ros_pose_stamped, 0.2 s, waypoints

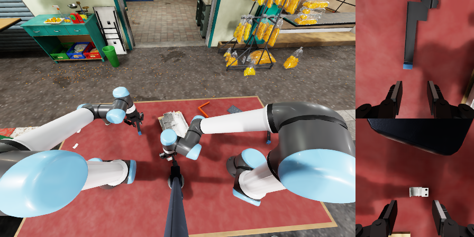R 148 25 71, -1 1 -100, -30 95 1, 50. L 376 258 126, -8 -4 -100, 38 -92 1, 36. Camera -89 -5 852, 56 -4 -83, -6 -100 0
right_pose: {position: {x: 0.1477, y: 0.0253, z: 0.0706}, orientation: {x: 0.153, y: -0.988, z: -0.004, w: 0.004}}
right_gripper: {position: 0.0501}
left_pose: {position: {x: 0.3760, y: 0.2577, z: 0.1262}, orientation: {x: 0.980, y: 0.195, z: -0.045, w: 0.013}}
left_gripper: {position: 0.0359}

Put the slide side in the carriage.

right_pose: {position: {x: 0.1478, y: 0.0253, z: 0.0706}, orientation: {x: 0.153, y: -0.988, z: -0.004, w: 0.004}}
left_pose: {position: {x: 0.3683, y: 0.2601, z: 0.1002}, orientation: {x: 0.987, y: 0.152, z: -0.046, w: 0.011}}
